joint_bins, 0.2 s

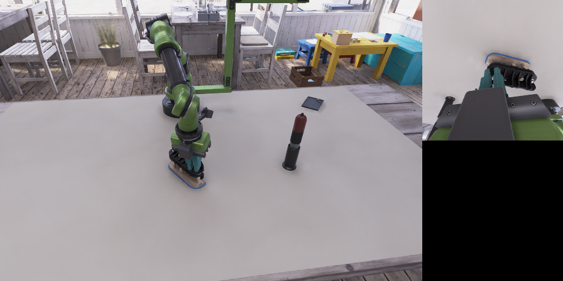R joints 14 47 26 70 -40 88 12, 498 21 94, -15 8 -99, -47 -88 0, 9. Camera 1067 -12 604, -80 11 -60, 13 99 1

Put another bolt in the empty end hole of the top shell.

128 128 128 130 129 126 130 0
